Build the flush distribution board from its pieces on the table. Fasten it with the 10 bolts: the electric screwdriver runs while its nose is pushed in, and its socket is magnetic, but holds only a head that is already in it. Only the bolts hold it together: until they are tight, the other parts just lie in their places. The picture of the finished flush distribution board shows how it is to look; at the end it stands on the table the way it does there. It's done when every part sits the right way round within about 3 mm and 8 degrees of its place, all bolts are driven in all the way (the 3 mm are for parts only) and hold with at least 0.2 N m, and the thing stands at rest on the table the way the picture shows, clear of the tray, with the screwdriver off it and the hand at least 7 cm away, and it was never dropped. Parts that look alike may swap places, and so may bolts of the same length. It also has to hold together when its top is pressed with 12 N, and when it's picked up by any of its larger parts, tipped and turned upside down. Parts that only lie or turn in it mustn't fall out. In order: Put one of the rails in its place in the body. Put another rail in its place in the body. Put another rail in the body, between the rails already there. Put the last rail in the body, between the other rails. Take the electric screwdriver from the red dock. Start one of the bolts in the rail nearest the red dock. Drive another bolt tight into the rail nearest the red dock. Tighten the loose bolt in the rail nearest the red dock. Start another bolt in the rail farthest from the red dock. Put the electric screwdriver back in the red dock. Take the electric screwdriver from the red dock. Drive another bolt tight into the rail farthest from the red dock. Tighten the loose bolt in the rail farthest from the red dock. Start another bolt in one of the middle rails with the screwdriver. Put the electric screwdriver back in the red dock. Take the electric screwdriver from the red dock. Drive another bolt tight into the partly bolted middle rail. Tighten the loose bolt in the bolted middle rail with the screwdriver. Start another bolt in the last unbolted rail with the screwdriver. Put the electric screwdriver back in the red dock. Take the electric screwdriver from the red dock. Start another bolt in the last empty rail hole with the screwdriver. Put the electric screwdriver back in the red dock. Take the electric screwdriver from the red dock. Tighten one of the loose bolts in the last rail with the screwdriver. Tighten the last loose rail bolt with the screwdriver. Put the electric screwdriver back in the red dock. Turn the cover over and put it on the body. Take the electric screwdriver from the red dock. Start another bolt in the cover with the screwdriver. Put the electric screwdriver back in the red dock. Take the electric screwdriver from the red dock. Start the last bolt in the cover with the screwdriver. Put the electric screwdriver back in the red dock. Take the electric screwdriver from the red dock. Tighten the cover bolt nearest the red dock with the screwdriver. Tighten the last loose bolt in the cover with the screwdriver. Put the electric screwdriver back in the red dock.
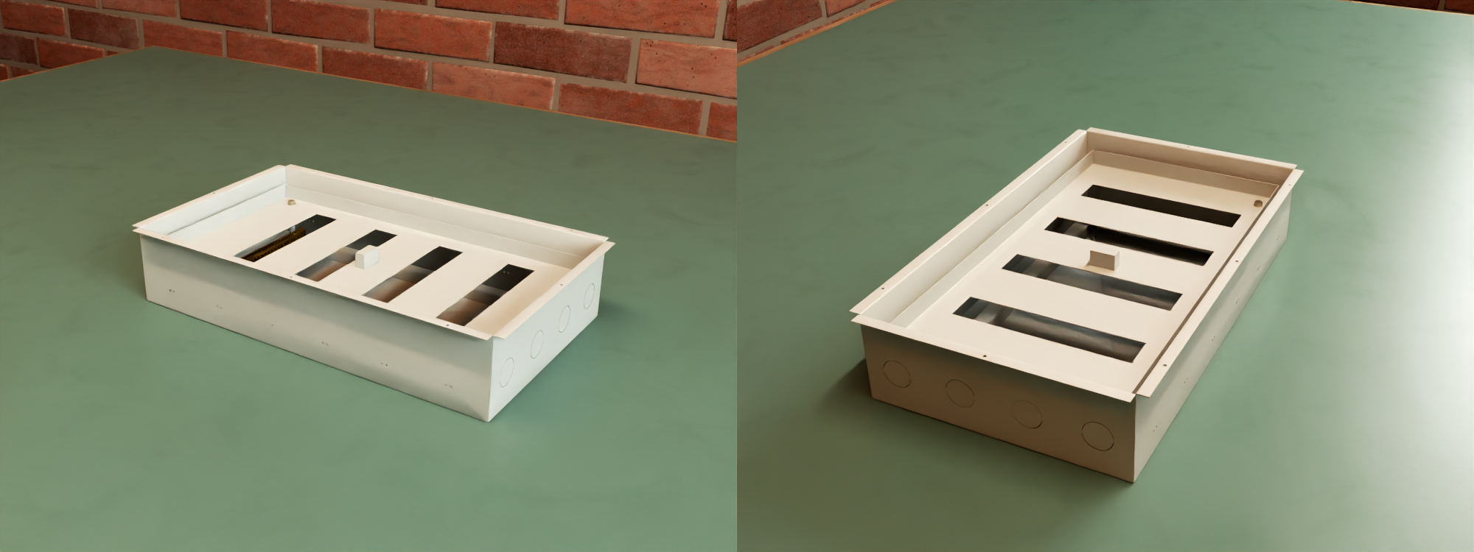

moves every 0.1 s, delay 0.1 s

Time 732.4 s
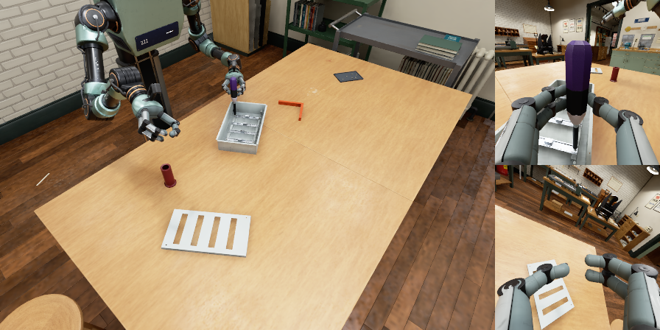C546 R444628401560535428446452431020t500481629i512518631m488518631e357656478 L482682545499510400400502501024t500520646i512479646m488479646e429670663

L499501501
hold
hold
hold
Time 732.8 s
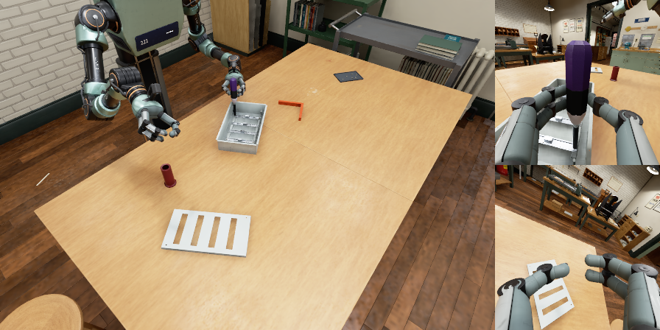C546 R444628401560535428446452431020t500481629i512518631m488518631e357656478 L482683546499510400400502501024t500520646i512479646m488479646e429670663

hold
hold
hold
hold
hold
hold
Lt500476489
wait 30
L500499500
Lm500518493
hold
L499500501
L499501501
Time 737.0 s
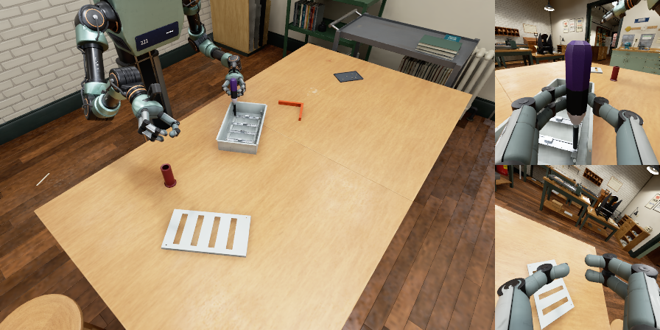C546 R444628401560535428446452431020t500481629i512518631m488518631e357656478 L482683545499510400400502501024t500520646i512479646m488479646e429670662

L499502501
hold
hold
hold
